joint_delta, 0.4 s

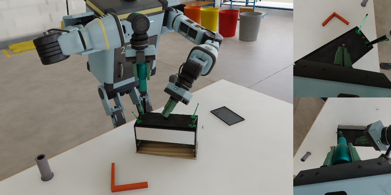R joints 116 45 -84 121 -81 98 -69, 397 -182 320, 2 -2 -100, 57 82 0, 36. L joints 90 7 -84 75 -85 53 -37, 489 -147 177, -7 -67 -74, -100 10 0, 2. Torso joints 469. Base. Camera 1143 -685 716, -72 50 -48, 60 80 -7

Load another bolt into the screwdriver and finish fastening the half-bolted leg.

R494502497504492494500464 L500499499498500501500498 B500500500
